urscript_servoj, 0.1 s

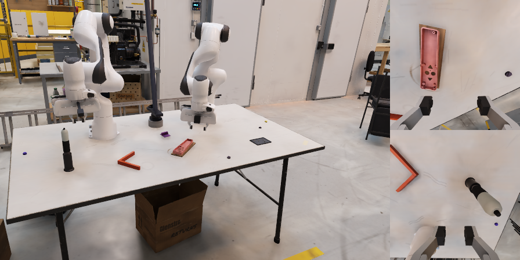R joints -13 -22 -15 156 -8 46 -23, 396 -539 242, 0 0 -100, 1 -100 0, 27. L joints 18 10 17 138 -6 33 1, 464 72 144, 0 0 -100, 63 78 0, 66. Camera 1811 -701 746, -81 45 -37, 47 88 5
servoj([-0.2331, -0.3903, -0.2703, 2.7203, -0.1358, 0.8015, -0.3957]) # right
rq_move(168) # right
servoj([0.3136, 0.1755, 0.2980, 2.4069, -0.0983, 0.5743, 0.0106]) # left
rq_move(45) # left

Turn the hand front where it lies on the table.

servoj([-0.3055, -0.4086, -0.3439, 2.7604, -0.1958, 0.7771, -0.4847]) # right
servoj([0.3585, 0.2427, 0.3162, 2.4213, -0.1487, 0.4937, 0.0216]) # left
